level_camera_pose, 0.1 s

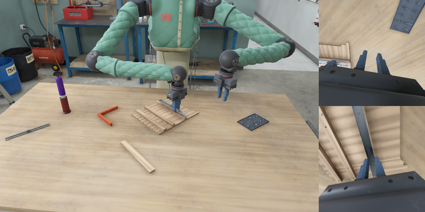R 96 711 1128, -2 100 1, 75 1 66, 18. L 327 607 1069, -1 100 1, 56 2 -83, 28. Base. Camera 760, 0 53 85, 100 0 0
R524678532498600501575501566018 L582652517499600501556502417028 B500500500

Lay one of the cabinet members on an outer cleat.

R524679532498600501575501566001 L582652517500600500556501417028
